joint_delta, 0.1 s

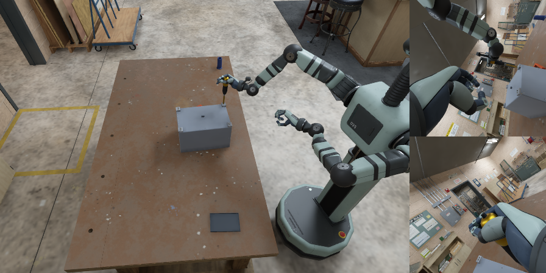R joints 125 47 -18 87 -38 67 49, 574 -594 392, 99 1 13, -1 -100 8, 0, tips 13 34 101, 18 37 103, 4 30 100, -10 38 102. L joints 79 -3 67 108 -38 54 -143, 393 -256 337, 67 -47 -57, -8 72 -69, 6, tips 14 -26 91, 15 -53 92, 5 -37 62, -9 -34 55. Torso joints 821. Base. Camera 1037 507 1251, -22 -63 -75, -95 33 0

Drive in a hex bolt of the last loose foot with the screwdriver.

R500501500500502498500500t507519492i495471477m500497498r500501500 L500499499499499500500499t500500500i500500500m500500500r500500500 B500500500
